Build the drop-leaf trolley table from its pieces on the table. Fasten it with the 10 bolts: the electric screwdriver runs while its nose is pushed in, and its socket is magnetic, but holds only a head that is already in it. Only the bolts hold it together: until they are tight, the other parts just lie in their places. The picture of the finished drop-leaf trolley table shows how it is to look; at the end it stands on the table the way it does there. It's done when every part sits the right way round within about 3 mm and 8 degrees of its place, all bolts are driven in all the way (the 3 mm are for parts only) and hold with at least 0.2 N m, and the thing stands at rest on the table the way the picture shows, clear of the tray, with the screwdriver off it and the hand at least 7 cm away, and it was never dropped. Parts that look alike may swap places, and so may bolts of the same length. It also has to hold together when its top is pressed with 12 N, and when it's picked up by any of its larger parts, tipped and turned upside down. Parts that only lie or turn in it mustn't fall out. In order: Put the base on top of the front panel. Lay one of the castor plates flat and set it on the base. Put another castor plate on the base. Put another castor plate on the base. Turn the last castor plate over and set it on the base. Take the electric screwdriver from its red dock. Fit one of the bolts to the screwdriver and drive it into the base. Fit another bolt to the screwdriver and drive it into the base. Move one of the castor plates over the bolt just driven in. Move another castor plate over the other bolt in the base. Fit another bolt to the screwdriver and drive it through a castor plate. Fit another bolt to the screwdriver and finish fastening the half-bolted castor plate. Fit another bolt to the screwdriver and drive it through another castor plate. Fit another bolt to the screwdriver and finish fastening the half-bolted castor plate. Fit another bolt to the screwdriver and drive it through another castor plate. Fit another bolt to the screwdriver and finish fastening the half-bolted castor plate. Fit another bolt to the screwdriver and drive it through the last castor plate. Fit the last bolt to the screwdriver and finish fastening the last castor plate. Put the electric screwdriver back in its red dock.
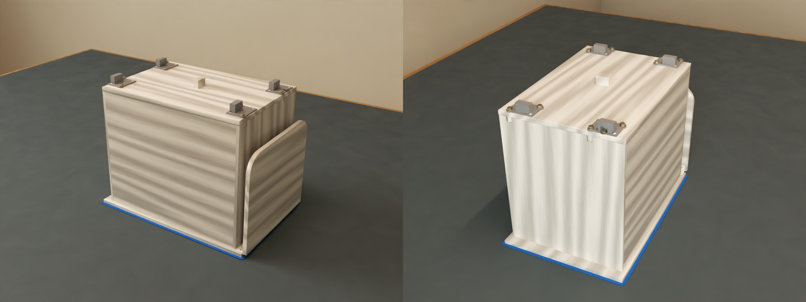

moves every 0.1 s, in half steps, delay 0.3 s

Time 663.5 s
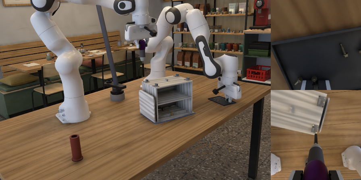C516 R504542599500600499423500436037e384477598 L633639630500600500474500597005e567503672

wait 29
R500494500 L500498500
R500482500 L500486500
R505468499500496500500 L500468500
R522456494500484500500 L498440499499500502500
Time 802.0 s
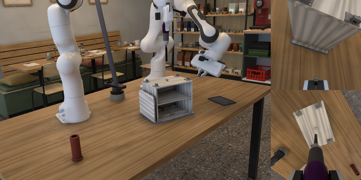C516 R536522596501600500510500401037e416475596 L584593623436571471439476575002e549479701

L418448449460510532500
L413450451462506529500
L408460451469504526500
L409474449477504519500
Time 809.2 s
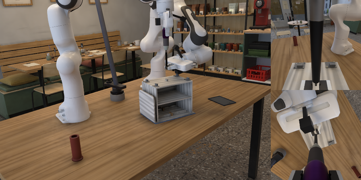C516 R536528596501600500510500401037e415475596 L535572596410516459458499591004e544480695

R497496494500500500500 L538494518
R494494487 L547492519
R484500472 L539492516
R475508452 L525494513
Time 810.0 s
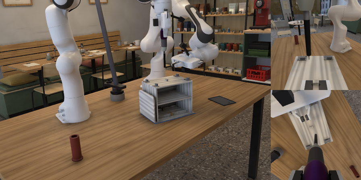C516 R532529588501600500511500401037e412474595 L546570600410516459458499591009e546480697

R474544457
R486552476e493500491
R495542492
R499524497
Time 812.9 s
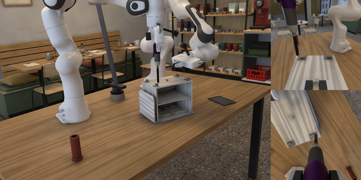C516 R522544571501600500510500401037e405474592 L546570601410516459458499591009e546480697

hold
hold
hold
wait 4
R500502500
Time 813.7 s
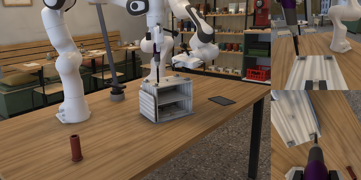C516 R522544571501600500510500401037e405474592 L546570601410516459458499591009e546480697

R503506499
R503510499
R500508500
R500504500
R500502500
R500504500
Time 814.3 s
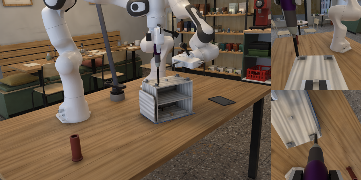C516 R523545571501600500510500401037e405474592 L546570601410516459458499591009e546480697

R500506500
hold
hold
hold
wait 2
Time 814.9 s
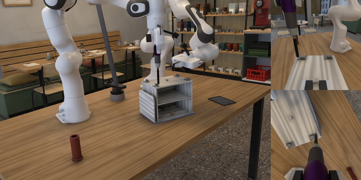C516 R523546571501600500510500401037e405474592 L546570601410516459458499591009e546480697

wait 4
R500504500
R502498501
hold
hold
R502500501
R502500501
R502502501
R500502500
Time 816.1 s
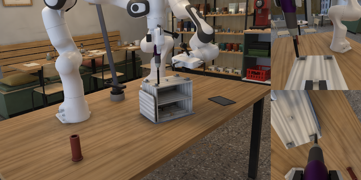C516 R523546571501600500510500401037e405474592 L546570601410516459458499591009e546480697

R500502500501500498500
hold
hold
hold
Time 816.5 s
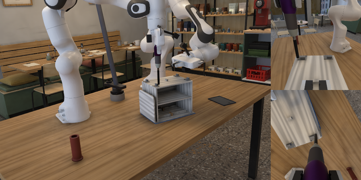C516 R523547571501600500510500401037e406474593 L546570601410516459458499591009e546480697

hold
hold
hold
hold
hold
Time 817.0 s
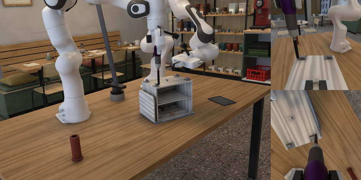C516 R523547571501600500510500401037e406474593 L546570601410516459458499591009e546480697

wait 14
R500502500 L507498504
R500504500 L519494511
R502508501 L542490520499500497500
R502508501 L565488531501500494500
R500510500 L586500535509500480500
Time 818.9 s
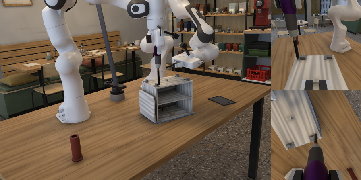C516 R523547571501600500510500401037e406474592 L546570601410516459458499591009e546480697

R500512500 L596518534518500462503
R500512500 L594540525527500442503
L588556520536500428503
R499510502 L581562516537502422496
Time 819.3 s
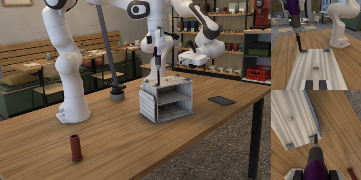C516 R523548571501600500510500401037e406474593 L559569607412523459458500591009e548479700

L583562517536502419500
R500510500 L586562516533504420500
L588564517530508422500
L589566518524518433500
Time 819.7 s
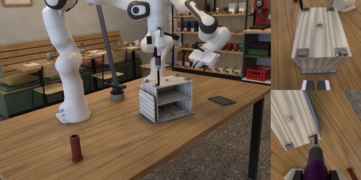C516 R523549571501600500510500401037e406474593 L578579612433568470458499591005e547478703

L589564515516526445500e509516454
L589566515513532459500
R501510503 L586566516509538468500
R501510503 L587566519505546480500
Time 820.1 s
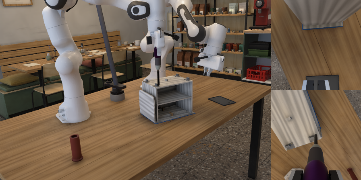C516 R523549571501600500510500401037e406474592 L597592616477597490465501593005e546479700

L584564519502550489500
R500510500 L584566519500552496500
L580572515499550497500
R502512501 L566580511499540497500
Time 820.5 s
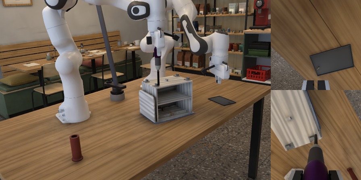C516 R523549571501600500510500401037e406474593 L616606619498600500492500600005e551485688

L544584508498528499500
L521572503500514500500
L509550501
L502524497499502497500
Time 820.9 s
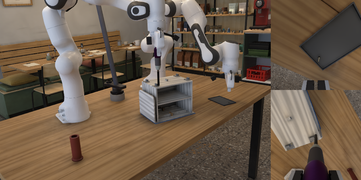C516 R523549571501600500510500401037e406474593 L632620622500600501527500596005e563495679

hold
hold
R500512500 L498502499
hold
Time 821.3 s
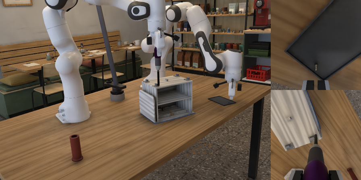C516 R523549571500600500510500401037e407474593 L635631623500600501533500594005e568501675

hold
R501510503
hold
hold
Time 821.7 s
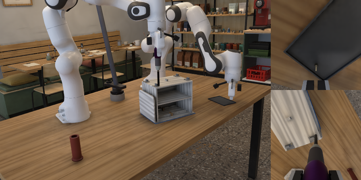C516 R523550571501600500510500401037e407474593 L635632623500600500534500594005e568501675

hold
hold
hold
hold
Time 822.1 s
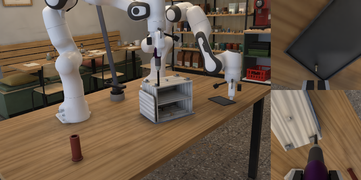C516 R523550571501600500510500401037e407474593 L635632623500600500534500594005e568501675

hold
hold
hold
hold
